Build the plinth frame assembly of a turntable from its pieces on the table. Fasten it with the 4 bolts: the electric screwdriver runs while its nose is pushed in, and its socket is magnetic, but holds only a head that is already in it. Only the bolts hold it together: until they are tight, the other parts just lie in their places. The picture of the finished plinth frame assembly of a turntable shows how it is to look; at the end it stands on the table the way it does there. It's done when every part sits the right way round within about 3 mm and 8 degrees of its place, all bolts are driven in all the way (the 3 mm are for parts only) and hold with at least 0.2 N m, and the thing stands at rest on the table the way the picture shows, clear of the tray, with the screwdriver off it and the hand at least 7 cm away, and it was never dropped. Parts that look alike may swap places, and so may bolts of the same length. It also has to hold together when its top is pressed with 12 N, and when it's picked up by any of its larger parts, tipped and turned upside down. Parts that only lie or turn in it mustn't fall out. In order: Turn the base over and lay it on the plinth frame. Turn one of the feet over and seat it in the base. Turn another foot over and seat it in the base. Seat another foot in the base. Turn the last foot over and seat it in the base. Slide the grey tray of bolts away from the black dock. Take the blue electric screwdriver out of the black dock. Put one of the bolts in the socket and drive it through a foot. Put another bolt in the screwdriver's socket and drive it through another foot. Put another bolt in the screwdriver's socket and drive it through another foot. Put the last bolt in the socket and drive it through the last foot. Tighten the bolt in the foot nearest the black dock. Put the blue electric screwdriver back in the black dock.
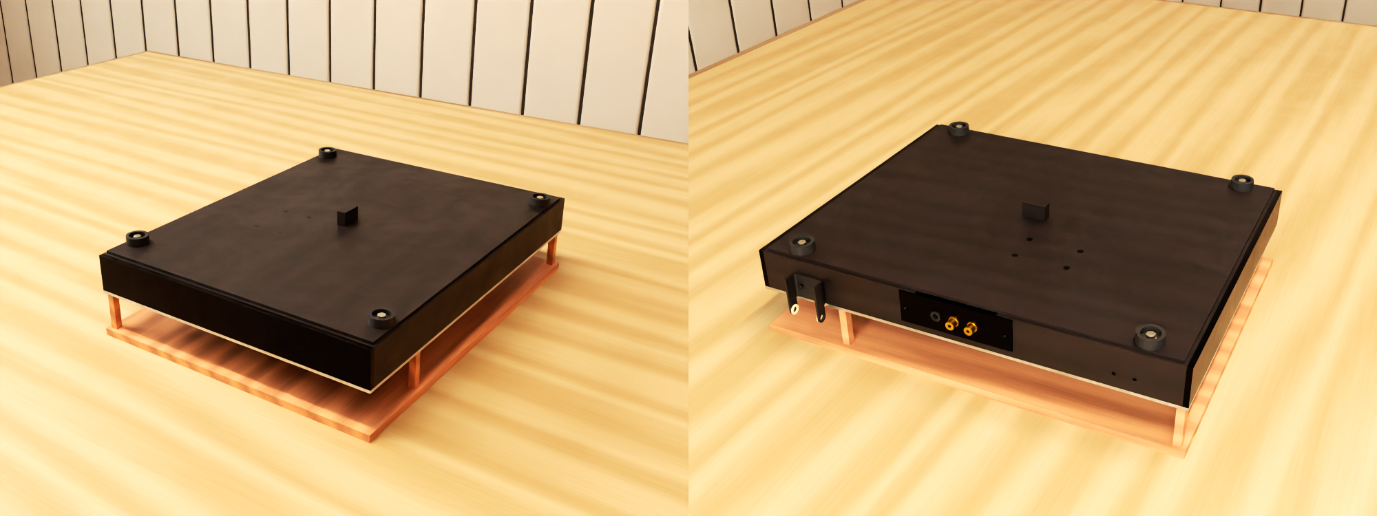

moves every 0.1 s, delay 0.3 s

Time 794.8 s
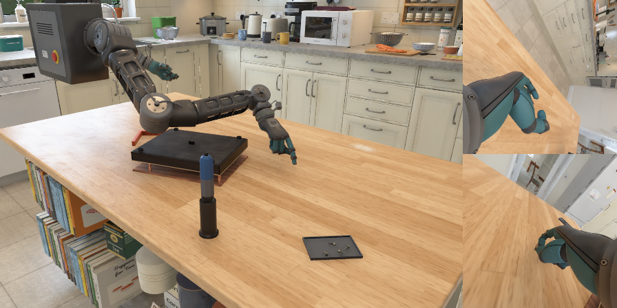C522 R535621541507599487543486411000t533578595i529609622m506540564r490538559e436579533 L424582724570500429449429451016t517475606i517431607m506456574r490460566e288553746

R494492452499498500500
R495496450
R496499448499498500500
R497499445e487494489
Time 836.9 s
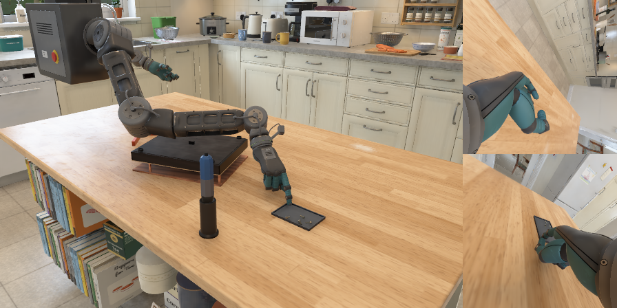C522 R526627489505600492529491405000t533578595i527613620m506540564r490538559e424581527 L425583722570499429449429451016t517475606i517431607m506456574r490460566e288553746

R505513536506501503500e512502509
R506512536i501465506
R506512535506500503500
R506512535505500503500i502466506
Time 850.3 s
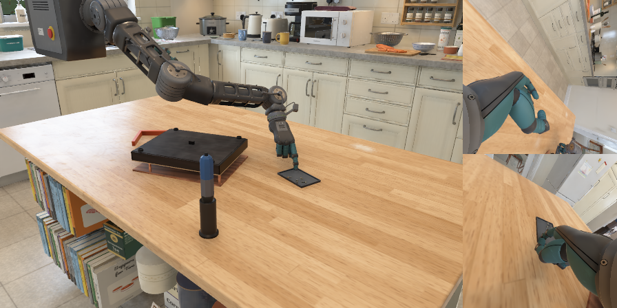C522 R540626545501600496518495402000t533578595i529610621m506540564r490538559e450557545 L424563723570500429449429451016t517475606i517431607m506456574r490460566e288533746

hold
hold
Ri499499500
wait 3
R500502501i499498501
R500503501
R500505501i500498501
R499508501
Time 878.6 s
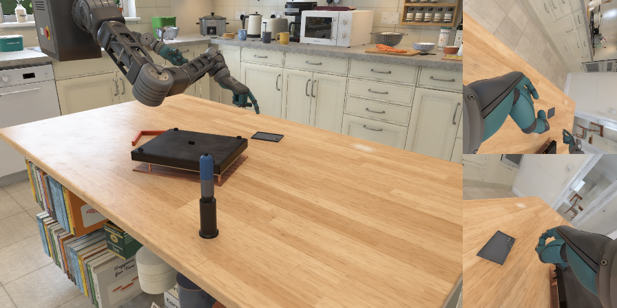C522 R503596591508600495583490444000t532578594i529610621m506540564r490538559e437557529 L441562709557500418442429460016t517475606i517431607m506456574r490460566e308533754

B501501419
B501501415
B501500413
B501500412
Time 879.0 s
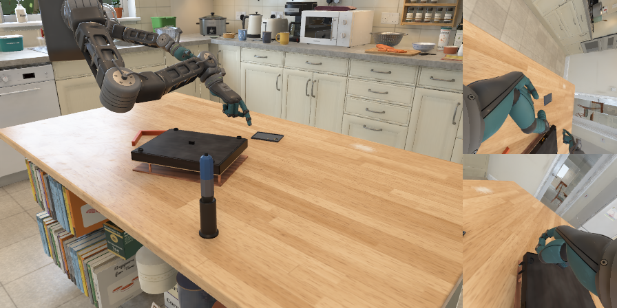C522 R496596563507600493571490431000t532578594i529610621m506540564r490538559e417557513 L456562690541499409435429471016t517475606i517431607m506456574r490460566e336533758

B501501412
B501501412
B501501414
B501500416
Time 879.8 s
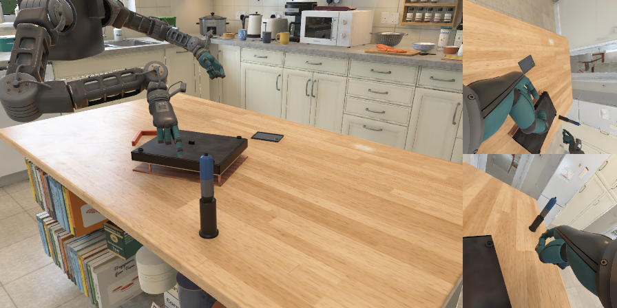C522 R452596500503600491530490405000t532578594i529610621m506540564r490538559e358557493 L476562631493500400429429505016t517475606i517431607m506456574r490460566e403533747

B501500441
B500500448
B500500456
B500501465
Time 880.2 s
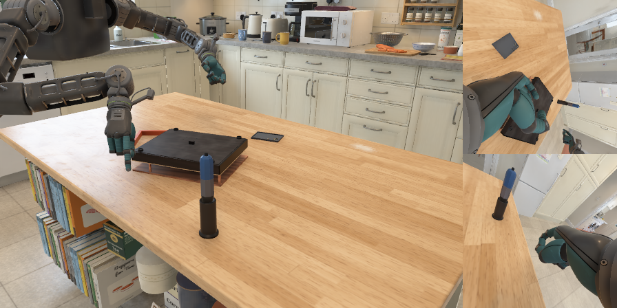C522 R422596480501600490508490401000t532578594i529610621m506540564r490538559e332557493 L475562601471500404432429521016t517475606i517431607m506456574r490460566e428533734

B500501473
B500500482
B500500491
hold
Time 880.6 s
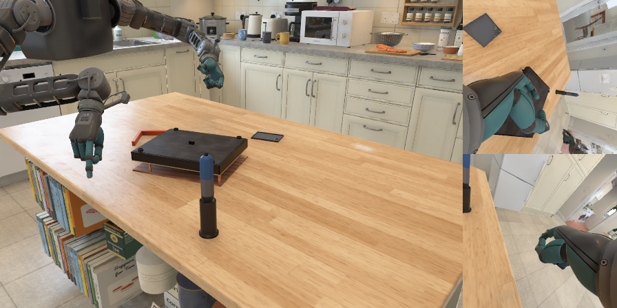C522 R405596472500600490496490401000t532578594i529610621m506540564r490538559e316557496 L472562586460500408435429529016t517475606i517431607m506456574r490460566e442533722

hold
hold
hold
hold
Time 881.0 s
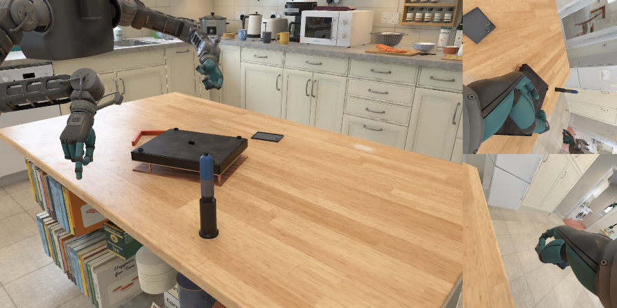C522 R401596470500600490494490401000t532578594i529610621m506540564r490538559e312557498 L471562583458500409436429530016t517475606i517431607m506456574r490460566e445533719

hold
hold
hold
hold
hold
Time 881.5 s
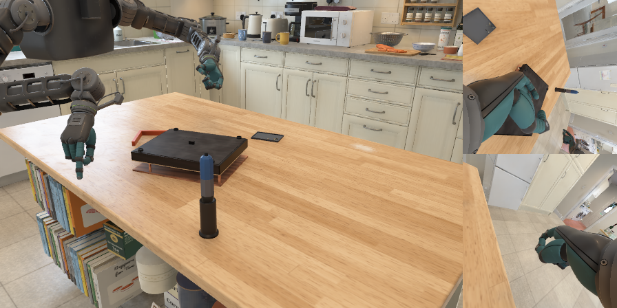C522 R402597471499600490494490401000t532578594i529610621m506540564r490538559e312557497 L471562584458500409436429530016t517475606i517431607m506456574r490460566e445533719

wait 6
Rt504502500i500504498m500499503
Rt513508498i500515492m500500526r500497512
Rt519515492i499521487m499534558r498513548
Rt518520485i498526479m499594547r494565560
Rt510520480i498519484m499610508r493602528
Rt504512485i499511490r494591489
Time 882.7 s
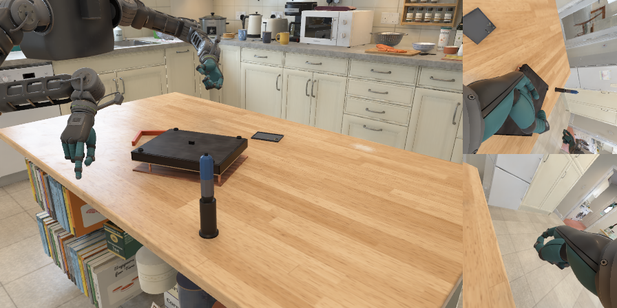C522 R402597471499600490494490401000t538580595i529616619m506537572r490537561e312557498 L471562583458500409436429530016t517475606i517431607m506456574r490460566e445533719

Rt498505494i500503496
Rt499500501i500501498m500508492
Rt499500501i500501499r500504496
Rr500502498
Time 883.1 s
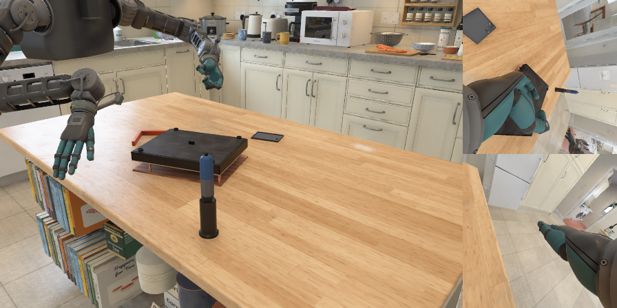C522 R402596470499600490494490401028t557604574i527643598m504649607r483637605e312557497 L471562583458500409436429530016t517475606i517431607m506456574r490460566e445533719

Rt500501499
Ri500500499
Rt501500499i500501498
Rt501500500
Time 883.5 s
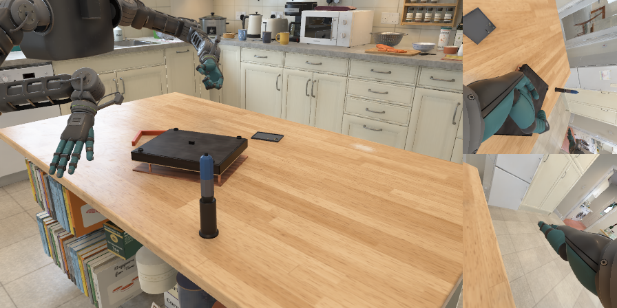C522 R402596471499600490494490401030t556604575i527644596m504654602r482645598e312557497 L471562583458500409436429530016t517475606i517431607m506456574r490460566e445533719

Rt499500500i500501498
Rt499500500
Rt498501500
Rt499500500
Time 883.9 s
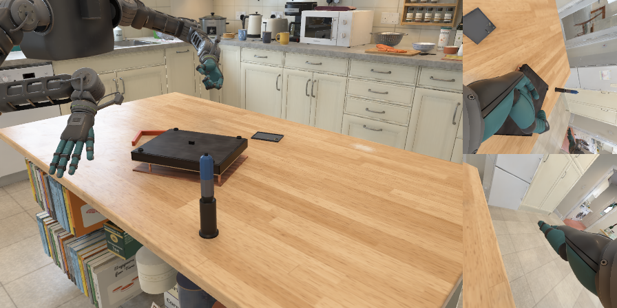C522 R402596471499600490494490401030t557604574i527642598m504654602r482645598e312557498 L471562583458500409436429530016t517475606i517431607m506456574r490460566e445533719

hold
hold
hold
R502499500499499501500 L502501501501500499500
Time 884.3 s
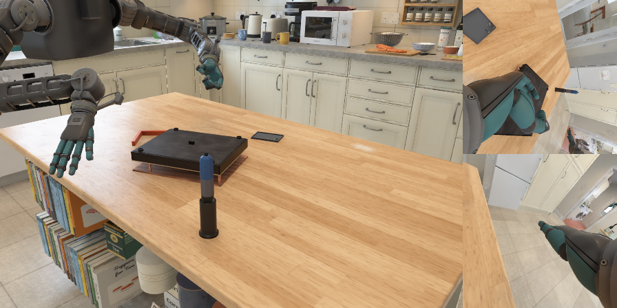C522 R402596471499600490494490401028t555604574i526641600m504654602r482645598e312557498 L471562583458500409436429530016t517475606i517431607m506456574r490460566e445533719

R504497499498497502500 L505502503502501498500t500499500i500501500
R510494499497495503500 L510505506504503495500
R515491499495492505500 L515509508507504492500
R521488499493489507500 L520513510509505490500t500498500i500501500
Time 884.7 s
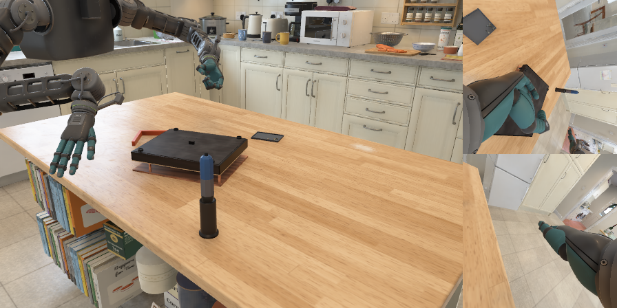C522 R402596470499599489495489401029t556604574i526641600m504654602r482645598e312557497 L472563584457501410436430530016t517475606i517431607m506456574r490460566e445533719

R524487498491487509500 L524514510511506488500t500496499i501503499m500500497r500500498
R525486498491485509500 L526516512512506487500r500500497
R525486497491485509500 L527515514512506486500t500497499i500503499m500500497r500500497
R526486497491485509500 L527516515512506486500m500500497r500500497
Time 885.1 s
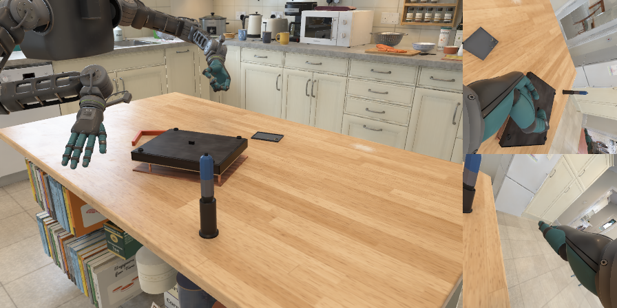C522 R408592470493598481508482402029t556603574i526641600m504654602r482645598e317556496 L478567587453515413430434527014t517474606i517432607m506456574r490460566e446533718

R527485498490485509500 L527517515512507486500t500498500i500502500m500500497r500500497
R528485498490485509500 L527517514513507486500m500500497r500500497
R528486498490486509500 L526517513513507486500t500498500i500502500m500500497r500499498
R527487498491486509500 L526517513512506486500i500502500m500499498
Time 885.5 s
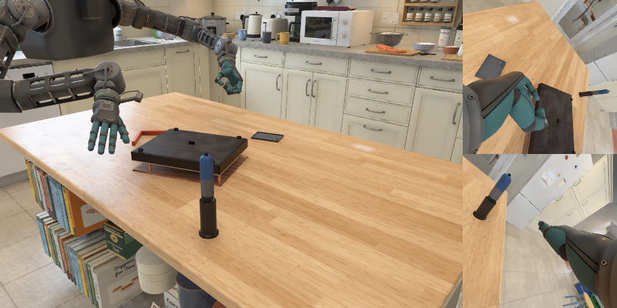C522 R418586468485593466531472409029t556603574i526641600m504654602r482645598e326555494 L489575593451538422420445524009t517470605i518435606m506456569r490460562e448532716

R527486499491485509500 L525518513512506486500t500498500i500502500m500499498r500499499
R526486498491485509500 L525519513512506486500i500502500m500500499r500499499
R527486496490485509500 L526518512512506486500t500498500i500502500e507496489
R527485495490485509500 L526517511512506487500i500502500
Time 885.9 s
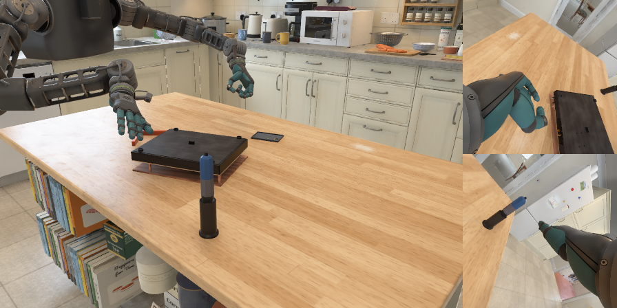C522 R430580467482585450553466422029t556603574i526641600m504654602r482645598e334554494 L500583599453560435413457523005t517468605i518438606m506456566r490459559e450532712

R527484495491485509500 L525516511513506486500t500498499i500502500
R526485496491485509500e513489496 L524517512513507486500
R526486496490485509500 L525517512512507486500t500498500i500502500
R526487496490485509500 L526517513512506486500t500498500
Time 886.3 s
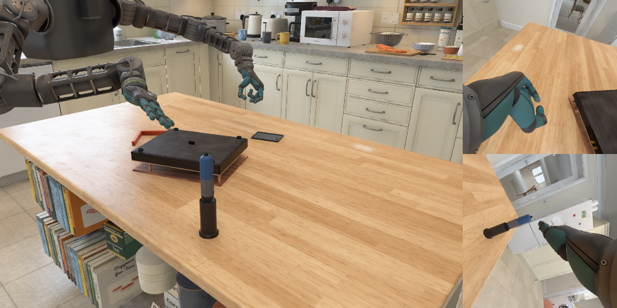C522 R441574464483574435572465441029t556603574i526641600m504654602r482645598e341552493 L511590605461578451408470525002t517466605i518440606m507456565r490458558e452531708

R525488497491485509500 L525519513512506486500i500502500r500500499
R524491497491485509500 L524519513512506486500t500502501i500498501m500500506r500501506
R525494497491485509500 L524519512512506486500r500501506
R526500498491485509500 L524518512512506486500m500500505r500501506
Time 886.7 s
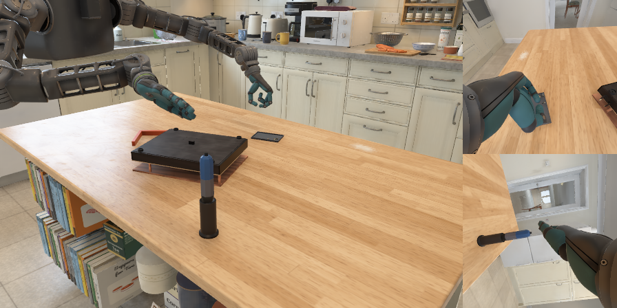C522 R452567462489563423587469462029t556603574i526641600m504654602r482645598e346548492 L521598611474591469406484530000t518463605i519442607m507456565r490458558e454531703

R525505499491485509500 L523519513512506487500r500501504
R524510499490485509500 L520519512511506488500m500500502
R525513498490485509500 L515518509509505490500m500500503r500500501
R526515497491485509500 L510514505506503493500
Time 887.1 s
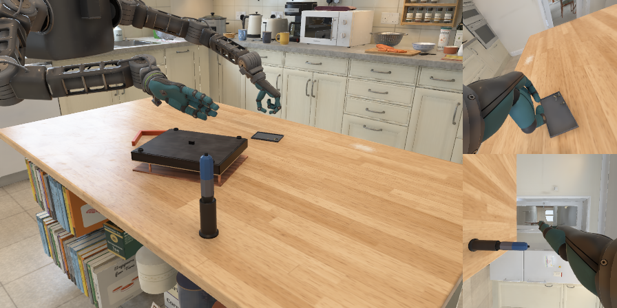C522 R463565461498551414596478485029t556603574i526641600m504654602r482645598e350545491 L532606616491599486407496537002t517465606i519440607m507456571r490459564e456532699

R525516495491485509500 L506510502503502496500
R522515495491486509500 L503505501
R519513495492488508500
R515510497494491506500
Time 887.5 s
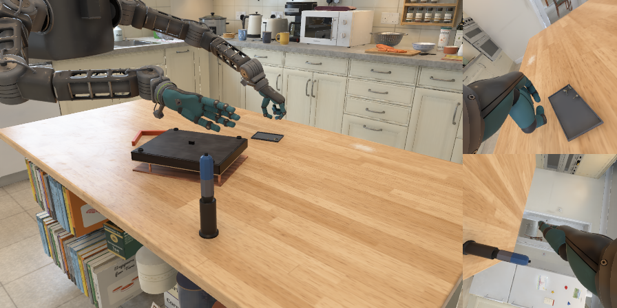C522 R473570460510540409599491507029t556603574i526641600m504654602r482645598e354545493 L538613620502600498409503542002t517466606i519440607m507456574r490460566e456535695

R511507498496493504500 L500500500
R506504500
R502502500
R501501500
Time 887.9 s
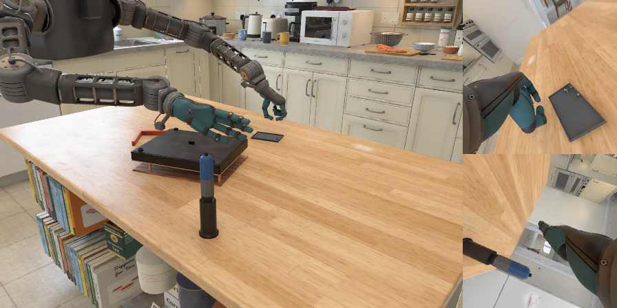C522 R481575458521531407597503523029t556603574i526641600m504654602r482645598e358544494 L539614620503600498410503543002t517466606i519440607m507456574r490460566e456535694

hold
R500500500
hold
hold
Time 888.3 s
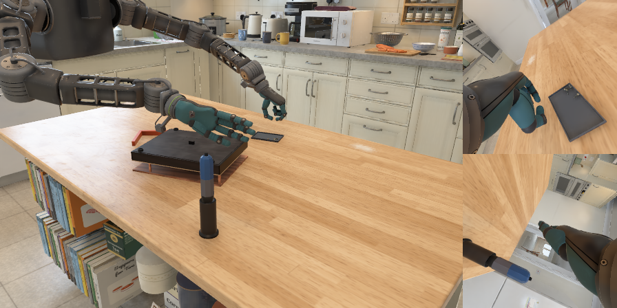C522 R482576458523531408597504525029t556603574i526641600m504654602r482645598e359544494 L538614620503600498410503543002t517466606i519440607m507456574r490460566e456535694

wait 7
R500502498
R498506494
R496512486e498499498
R494521476 Le502497499
R493526469500499501500
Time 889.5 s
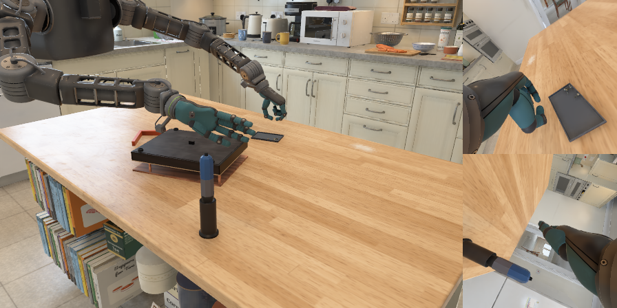C522 R482576458523531408597504525029t556603574i526642599m504654602r482645598e359544494 L538614620503600498410503543002t517466606i519440607m507456574r490460566e456535694

R493527469
R494523471
R495516477
R496509481
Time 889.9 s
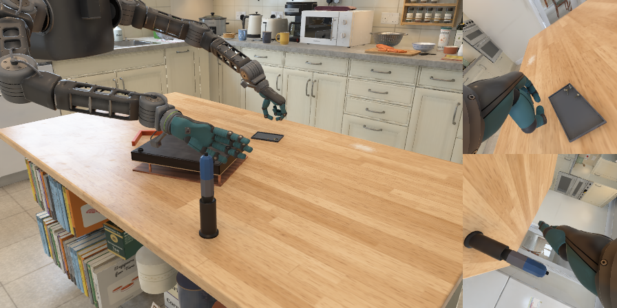C522 R480585448523531408597504525029t556603574i526642599m504654602r482645598e359544494 L539614620503600498410503543002t517466606i519440607m507456574r490460566e457534694

R496505484
R495505485
R495504487
R495504489
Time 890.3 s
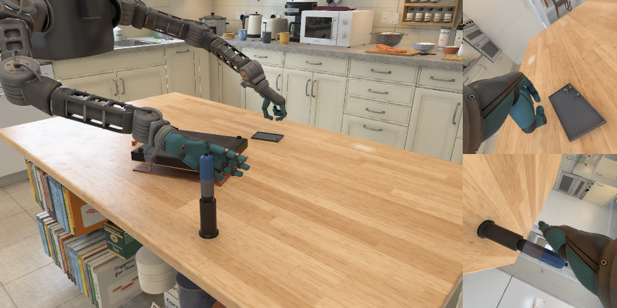C522 R478591438523531408597504526029t556603574i526642599m504654602r482645598e360546496 L539614620503600498410503543002t517466606i519440607m507456574r490460566e457535694

R497502491
R498501494
hold
hold
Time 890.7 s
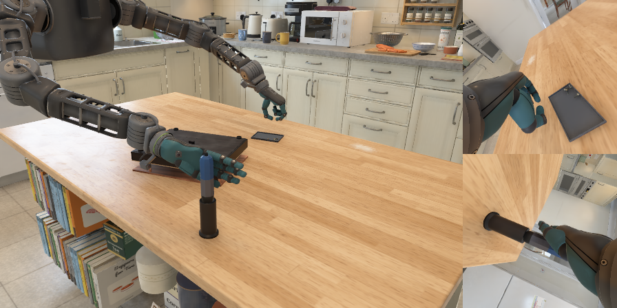C522 R476592433523531408597504526029t556603574i526642599m504654602r482645598e360546496 L538614620503600498410503543002t517466606i519440607m507456574r490460566e457535694

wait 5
Ri500501498
Rt501500501i499492506m500496504r500499500
Rt504498502i498470514m500479514r501489508
Rt506495503i497450509m500453517r503466516
Rt503496503i498454499m501443505r504451510
Rt501497503i499471491m501457494r503456500
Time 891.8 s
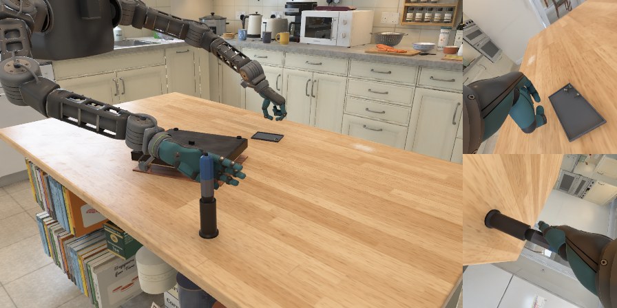C522 R476592432523531408597504526028t556603574i526640601m504653603r482645598e360546496 L538614620503600498410503543002t517466606i519440607m507456574r490460566e457535694

Rt502498502m500479493r502469493
Ri500496498m500493497
Rt502498501i500498499
Rt502498501m500499499r500497499
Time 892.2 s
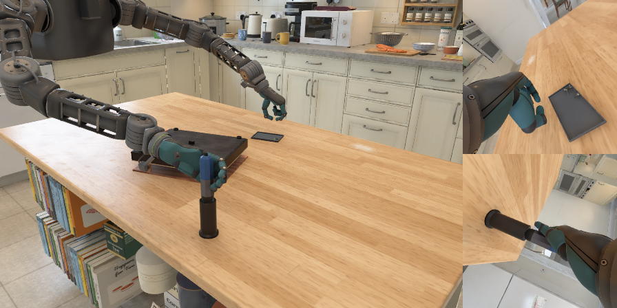C522 R476592432523531408597504526000t561599578i523584608m505591615r486594611e360546496 L538614620503600498410503543002t517466606i519440607m507456574r490460566e457535694

hold
Rt501499500r500498499
Rm500486493r500500499
R502501499m500486492
R505501498m500486492r500501500
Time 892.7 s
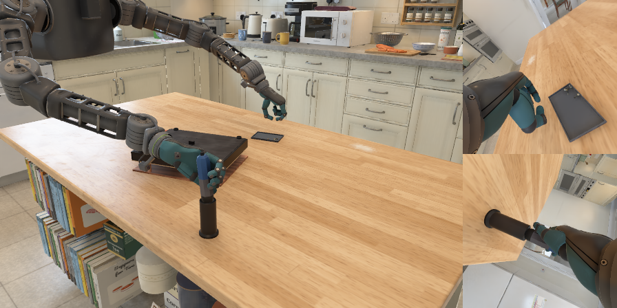C522 R476592432523531408597504526000t564596580i523581605m505584611r487578606e360546496 L539614620503600498410503543002t517466606i519440607m507456574r490460566e457535694

R507501497m500489490
R508501495i500501500m500490490
R508502494m500491489
R507503494m500493489
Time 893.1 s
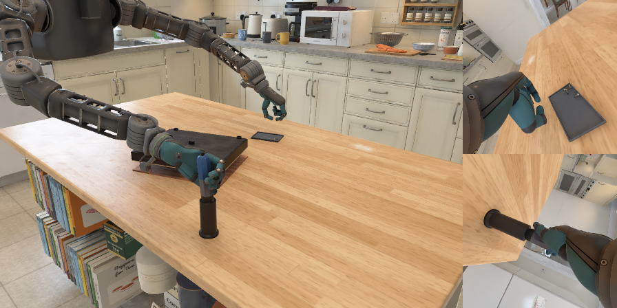C522 R476593432523531408597504526000t564596580i523580605m505571604r487578605e361546497 L538614620503600498410503543002t517466606i519440607m507456574r490460566e457535694

R505502495i500494496m500499499r500494496
Ri500493495m500499498r500493495
Ri500493496m500499498r500493496
Ri500494497r500494497
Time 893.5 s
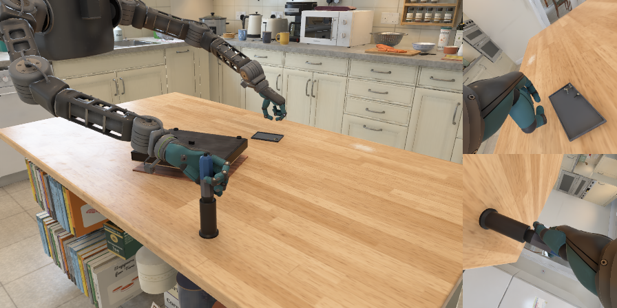C522 R480594431524532408596504526000t565596579i523581604m505558590r487578605e366546499 L538614621503600498410503543002t517466606i519440607m507456574r490460566e457535694

Ri499494496m500498496r500494497
Ri499494496r500494496
Rm500498497
Ri500497498m500498497r501497498
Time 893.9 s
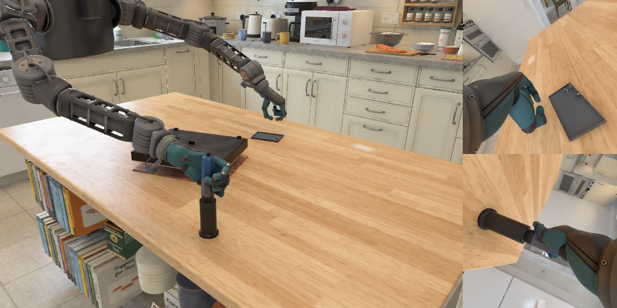C522 R481594430524532408596504527000t565596578i523572599m505556589r487570600e367546500 L538614621503600498410503543002t517466606i519440607m507456574r490460566e457535694

Ri500497498r501497498
Ri500497498m500498497
Ri500497498m500498497r500497498
Ri500497498r500498498
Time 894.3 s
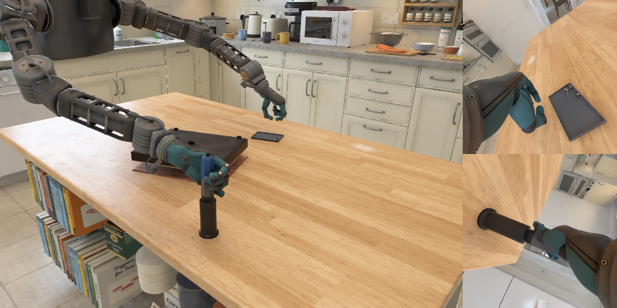C522 R481594430524532408596504526000t565596578i522566595m505555588r487564596e367546500 L538614621503600498410503543002t517466606i519440607m507456574r490460566e457535694

R498498498499501500500m500498496r500498498
R498496498i500497498r500498498
R498492499r500498498
R499486499i500497498m500499496r500498498
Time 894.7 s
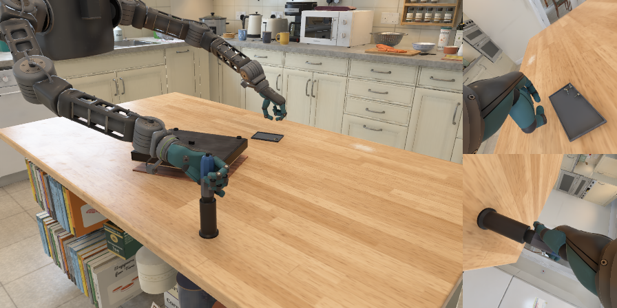C522 R481594430524532408596504526000t565597578i522564594m505553587r488560593e368546500 L539614621503600498410503543002t517466606i519440607m507456574r490460566e457535694

R499478499i500497497m500499496r500498498
R500471500m500499496r500498498
R500465501i500497497m500499496r500498498
R500461500m500499496r500498498
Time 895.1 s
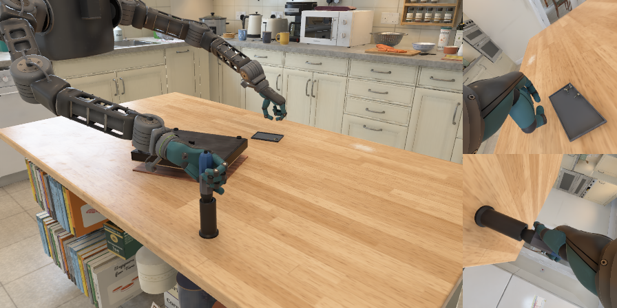C522 R480592430523531408597504525000t564597578i522562594m505551586r488558591e366545499 L539614621503600498410503543002t517466606i519440607m507456574r490460566e457535694

R500459499m500499496r500498498e491476485
R499460499i500497497m500499496r500498498
R499466499m500499496r500498498
R500475499m500499496r500498498
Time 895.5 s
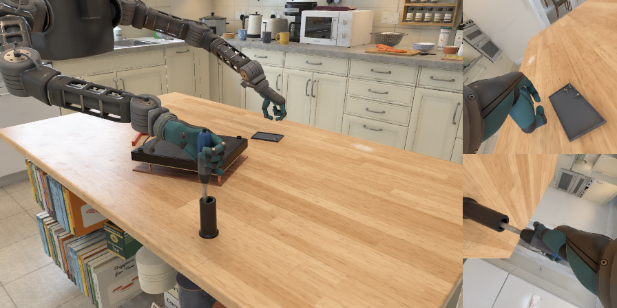C522 R480578430523530408597504525000t564597579i522560593m505549585r488555588e362539493 L538614620503600498410503543002t517466606i519440607m507456574r490460566e457535694

R501485499i500497497m500499496r500498498
Rr500498498
R500498500m500499496r500498498
Ri500498497m500499495r500499497
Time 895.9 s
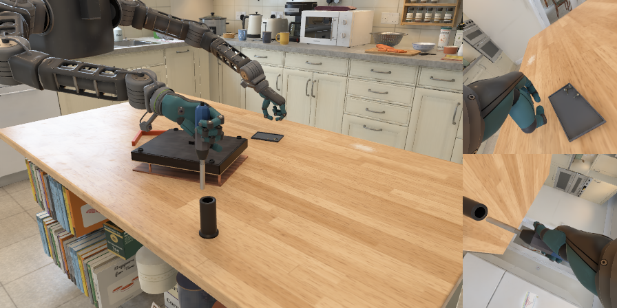C522 R480564430523531408597504525000t564597579i522558592m505547584r488553586e359532489 L538614620503600498410503543002t517466606i519440607m507456574r490460566e457535694

Ri500498497r500499497
Ri500498497r500499497
Ri500498497m500499495
Ri500498497r500499497
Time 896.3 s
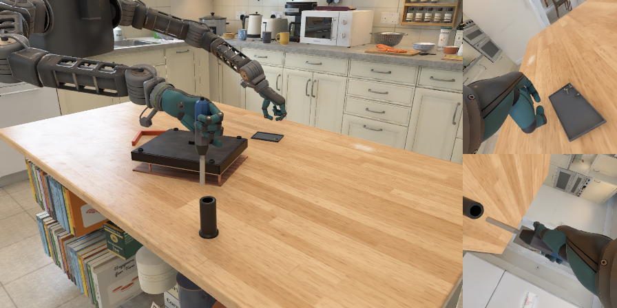C522 R480563430523531408597504525000t564597579i522556592m505546583r488551584e359531489 L538614620503600498410503543002t517466606i519440607m507456574r490460566e457535694

Ri500498497
Ri500498497m500500495r500499497
Ri501498497m500500495
Rm500500495r500499497
